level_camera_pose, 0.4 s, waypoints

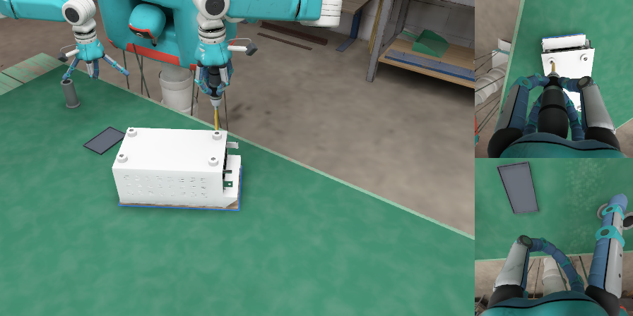R -434 691 1164, 1 100 0, -10 0 100, 0, tips 0 -5 111, 91 0 113, 0 5 110, -94 0 111. L -53 560 896, 2 100 -2, 59 -2 -81, 22, tips 0 17 122, 18 0 122, 0 -18 122, -17 0 122. Base. Camera 848, 0 66 75, 100 0 0
R392673541501600500490500600000t500500500i500500500m500500500r500500500 L487640474502600498559498419022t500500500i500500500m500500500r500500500 B500500500

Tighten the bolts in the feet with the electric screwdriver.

R391673541501600500490500600000i504500497m500499499 L487641475501600498559498419007t500474482i464500472m500535474r535500473
